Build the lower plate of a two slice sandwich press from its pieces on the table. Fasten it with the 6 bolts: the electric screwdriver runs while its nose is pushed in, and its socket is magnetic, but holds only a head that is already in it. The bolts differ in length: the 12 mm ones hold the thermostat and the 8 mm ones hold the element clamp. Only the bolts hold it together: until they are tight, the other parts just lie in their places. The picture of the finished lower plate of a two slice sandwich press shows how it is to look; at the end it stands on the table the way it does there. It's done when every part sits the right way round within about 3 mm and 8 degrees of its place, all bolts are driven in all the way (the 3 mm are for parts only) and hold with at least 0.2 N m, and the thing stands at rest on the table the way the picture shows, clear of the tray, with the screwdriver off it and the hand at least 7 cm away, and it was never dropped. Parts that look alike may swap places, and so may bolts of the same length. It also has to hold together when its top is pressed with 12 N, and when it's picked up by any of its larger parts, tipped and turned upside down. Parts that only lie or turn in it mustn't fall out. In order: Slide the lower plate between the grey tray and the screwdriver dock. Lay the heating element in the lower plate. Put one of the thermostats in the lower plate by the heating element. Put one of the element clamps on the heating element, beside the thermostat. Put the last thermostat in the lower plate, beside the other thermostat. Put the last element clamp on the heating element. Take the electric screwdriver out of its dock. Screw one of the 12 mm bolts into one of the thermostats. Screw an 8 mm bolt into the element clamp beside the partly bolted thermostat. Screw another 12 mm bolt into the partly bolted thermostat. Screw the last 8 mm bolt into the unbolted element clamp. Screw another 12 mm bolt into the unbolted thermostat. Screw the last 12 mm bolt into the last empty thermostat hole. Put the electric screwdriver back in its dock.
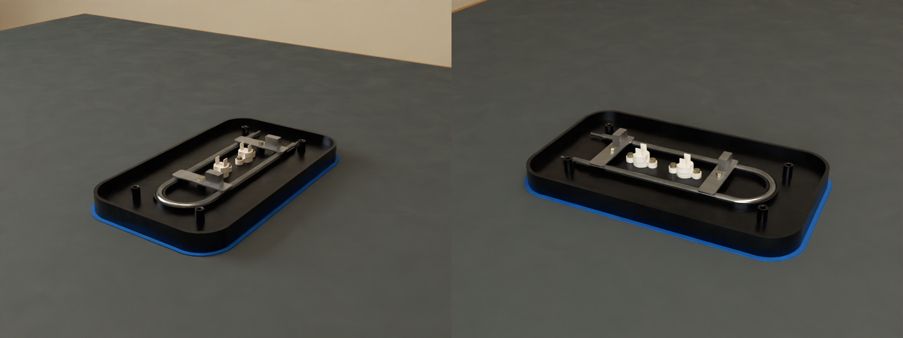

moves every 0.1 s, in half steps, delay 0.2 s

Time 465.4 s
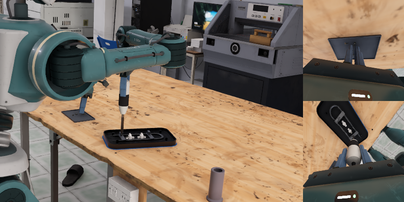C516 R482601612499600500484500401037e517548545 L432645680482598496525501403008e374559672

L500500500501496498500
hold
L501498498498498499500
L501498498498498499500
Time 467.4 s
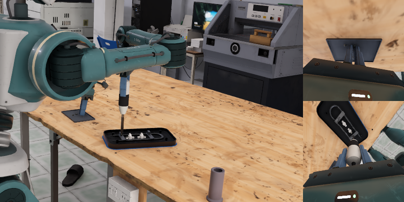C516 R482601612499600500484500401037e517548545 L432647680483598495532500405008e374561671

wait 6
L498500499
L498500499500500500497
hold
hold
L497500501500500500497
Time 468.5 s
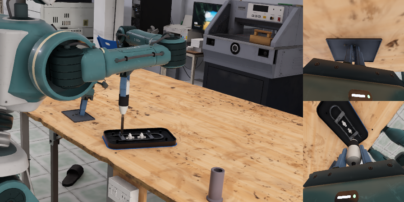C516 R482601612499600500484500401037e517548545 L432647680483598495532500405007e374561671

hold
L500500500
L500500500500500500504
hold
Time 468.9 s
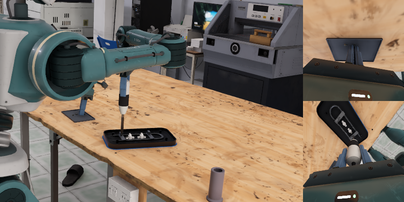C516 R482601612499600500484500401037e517548545 L432647680483598495532500405002e373561671

L500500500
hold
hold
hold
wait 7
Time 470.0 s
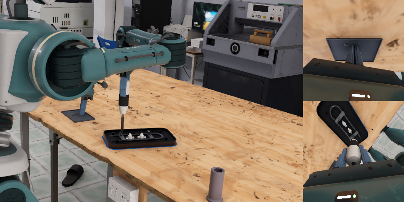C516 R482601612499600500484500401037e517548545 L432647680483598495532500405002e374561671

hold
hold
hold
hold
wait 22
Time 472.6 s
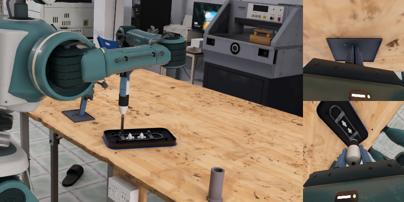C516 R482601612499600500484500401037e517548545 L432647680483598495532500405002e374561671

hold
hold
hold
hold
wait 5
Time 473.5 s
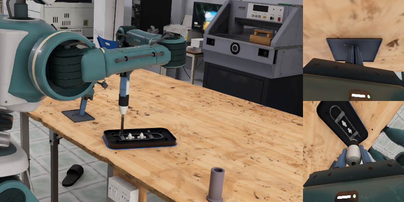C516 R482601612499600500484500401037e517548545 L432647680483598495532500405002e374561671

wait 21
R500502500
R500506500
R499506502
R499504502
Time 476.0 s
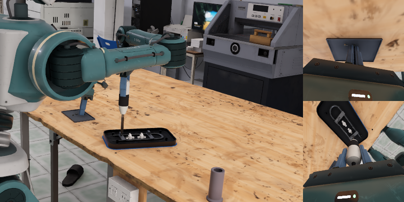C516 R482601612499600500484500401037e517548545 L432647680483598495532500405002e374561671

R500504500
R500504500
R500502500
R500498500
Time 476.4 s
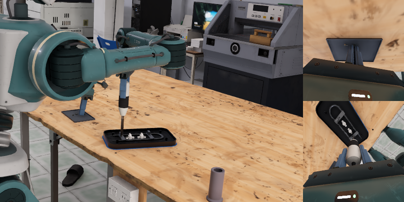C516 R482603612499600500484500401037e517549546 L432647680483598495532500405002e374561671

hold
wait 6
R501500503
R499500502
hold
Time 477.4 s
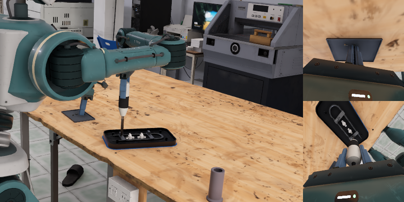C516 R482603612499600500484500401037e517549546 L432647680483598495532500405002e374561671

R497500498
R499500497
R501500496
R502500497
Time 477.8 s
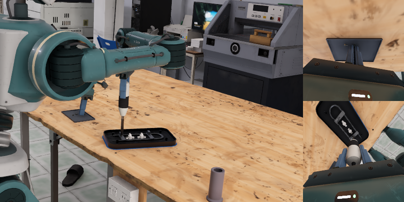C516 R482603612499600500484500401037e517549546 L432647680483598495532500405002e374561671

R503500499
hold
R503500502
hold
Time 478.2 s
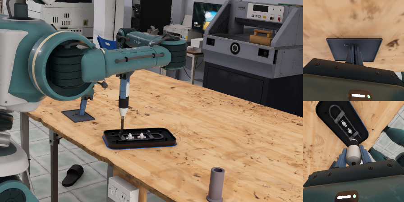C516 R482603612499600500484500401037e517549545 L432647680483598495532500405002e374561671

R501500503
hold
R496498502
hold
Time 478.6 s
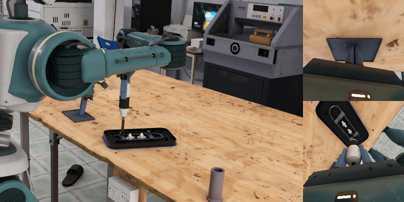C516 R482604612499600500484499401037e517550546 L432647680483598495532500405002e374561671

R497500498
R499502497
hold
R503500499
